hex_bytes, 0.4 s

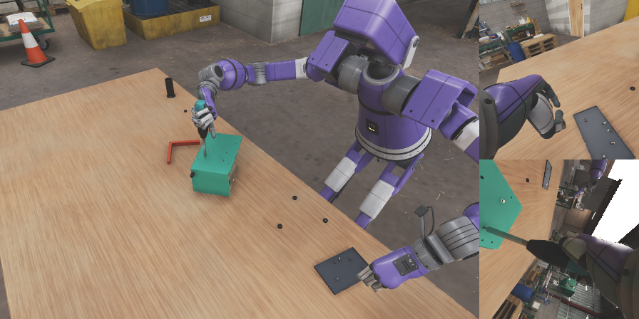R -159 565 820, -69 34 -64, 68 0 -73, 0, tips 65 96 78, 21 36 85, 4 31 77, -11 23 57. L 312 709 402, -15 94 31, 89 0 45, 1, tips 17 -35 107, 19 -59 108, 7 -43 74, -10 -40 66. Base. Camera 845, 0 65 76, 100 0 0

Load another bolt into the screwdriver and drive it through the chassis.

820802811800800800FFF800800800800800800800800800800800800800800800800800800FE1800800800800800800800800800800800800800800800
